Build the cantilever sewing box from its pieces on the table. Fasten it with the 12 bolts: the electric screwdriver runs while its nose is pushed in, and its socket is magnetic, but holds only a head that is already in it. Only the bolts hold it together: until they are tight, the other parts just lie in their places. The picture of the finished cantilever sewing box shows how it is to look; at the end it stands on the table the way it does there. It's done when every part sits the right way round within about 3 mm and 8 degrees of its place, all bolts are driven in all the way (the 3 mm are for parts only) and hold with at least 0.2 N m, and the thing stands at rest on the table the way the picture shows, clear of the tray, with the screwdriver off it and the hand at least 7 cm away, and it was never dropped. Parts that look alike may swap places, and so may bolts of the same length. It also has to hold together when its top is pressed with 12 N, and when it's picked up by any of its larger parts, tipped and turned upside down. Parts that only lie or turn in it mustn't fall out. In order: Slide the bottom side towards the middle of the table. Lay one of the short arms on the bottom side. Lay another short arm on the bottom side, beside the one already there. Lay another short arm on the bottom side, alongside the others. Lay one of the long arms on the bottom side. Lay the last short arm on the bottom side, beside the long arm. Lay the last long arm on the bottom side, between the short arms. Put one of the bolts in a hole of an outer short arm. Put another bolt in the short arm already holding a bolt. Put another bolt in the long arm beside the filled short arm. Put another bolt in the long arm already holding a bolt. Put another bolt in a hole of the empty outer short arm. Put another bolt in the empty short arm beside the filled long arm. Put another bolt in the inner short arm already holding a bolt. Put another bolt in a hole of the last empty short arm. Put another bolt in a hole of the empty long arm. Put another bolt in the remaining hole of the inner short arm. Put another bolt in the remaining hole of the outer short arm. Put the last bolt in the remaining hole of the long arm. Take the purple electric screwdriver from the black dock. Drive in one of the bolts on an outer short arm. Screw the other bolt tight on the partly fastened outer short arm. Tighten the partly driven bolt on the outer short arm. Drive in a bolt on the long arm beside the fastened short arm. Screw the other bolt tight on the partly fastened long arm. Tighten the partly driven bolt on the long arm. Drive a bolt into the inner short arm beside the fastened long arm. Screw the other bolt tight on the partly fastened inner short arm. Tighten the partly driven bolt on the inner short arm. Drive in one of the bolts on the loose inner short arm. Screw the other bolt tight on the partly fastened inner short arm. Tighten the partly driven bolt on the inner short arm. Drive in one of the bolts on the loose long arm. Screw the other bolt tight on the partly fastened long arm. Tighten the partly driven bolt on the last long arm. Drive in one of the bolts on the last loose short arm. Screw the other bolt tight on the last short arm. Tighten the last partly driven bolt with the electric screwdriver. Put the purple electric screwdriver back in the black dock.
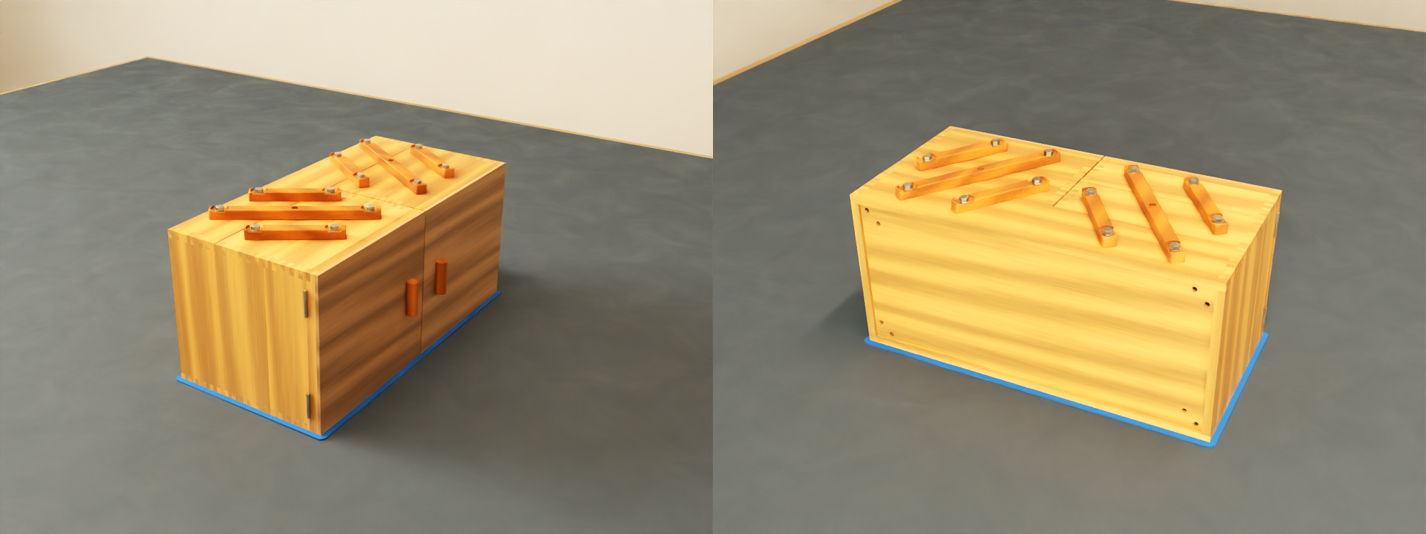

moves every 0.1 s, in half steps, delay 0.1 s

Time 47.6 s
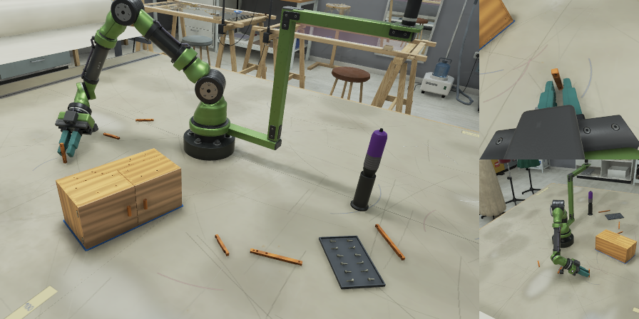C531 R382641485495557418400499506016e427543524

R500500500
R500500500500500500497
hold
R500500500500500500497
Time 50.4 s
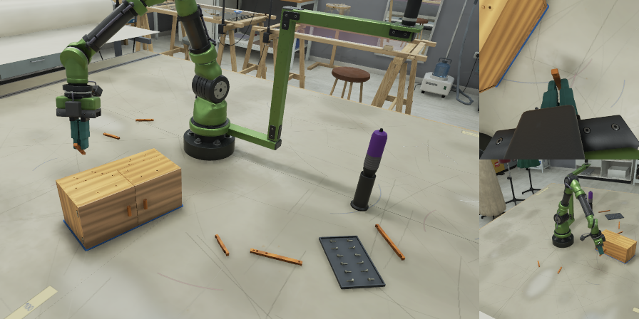C531 R408620460501597477400500496008e467521500

R558474465542496502500
R560474467542496502500
R563474471542496504500
R563476473542494504500
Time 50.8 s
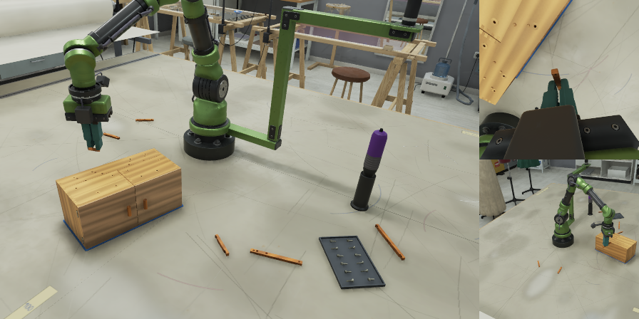C531 R421614452500600508400500493008e472521494

R559476471542494504500
R559478471544494504500
R559490473542494504500
R557504475538496504500
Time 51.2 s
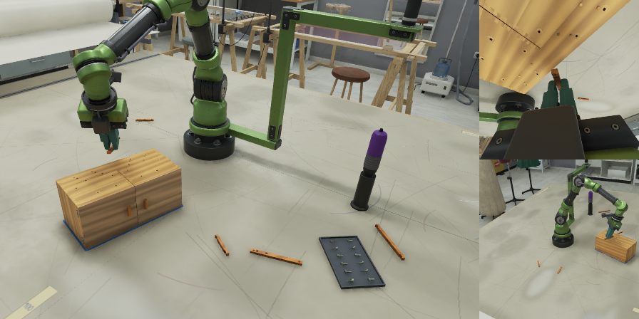C531 R434609446495592539401499489008e476526483

R539520484526498503500
R520530493512498499500
R504522498504500500500
hold
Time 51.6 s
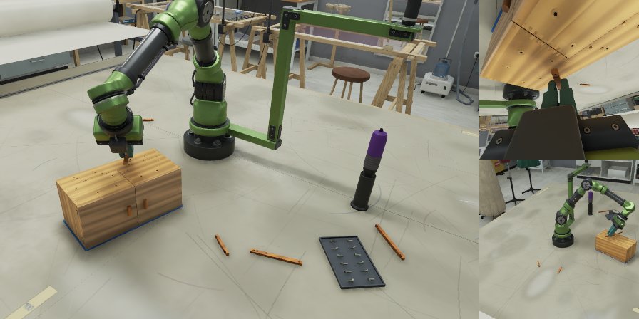C531 R443612442492583556401500486008e479532473

hold
R500500500
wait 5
R502502500
R502504498
